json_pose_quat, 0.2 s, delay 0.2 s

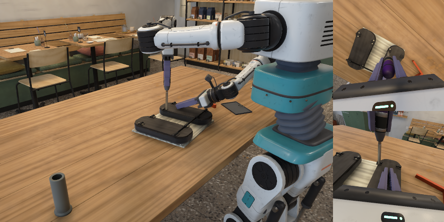R 501 151 59, 78 45 -44, 50 -86 0, 7. L 522 212 182, 1 1 -100, 87 -50 0, 32. Base. Camera -483 880 565, 76 -51 -40, -55 -83 0
{"right": {"position": [0.501, 0.151, 0.059], "rotation": [0.137, -0.818, -0.221, -0.513], "gripper": 0.007}, "left": {"position": [0.522, 0.212, 0.182], "rotation": [0.004, -0.865, -0.502, -0.005], "gripper": 0.032}, "base": [0.000, 0.000, 0.000]}

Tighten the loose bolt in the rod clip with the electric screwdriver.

{"right": {"position": [0.501, 0.150, 0.056], "rotation": [0.135, -0.822, -0.220, -0.508], "gripper": 0.009}, "left": {"position": [0.522, 0.212, 0.177], "rotation": [0.003, -0.865, -0.502, -0.004], "gripper": 0.000}}
